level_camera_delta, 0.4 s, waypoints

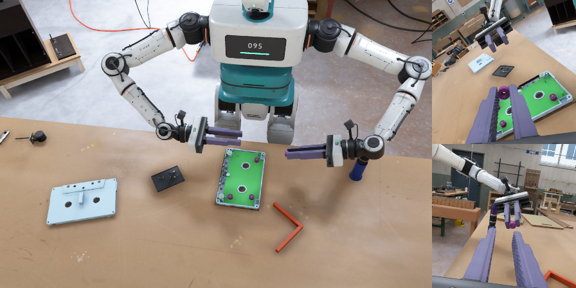R 23 990 769, 99 0 -16, -16 0 -99, 27. L 198 1009 712, -94 30 16, 27 37 89, 18. Base. Camera 1210, -4 80 60, 100 5 0

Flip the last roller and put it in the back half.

R500500500 L428486537530494517482 B500500500
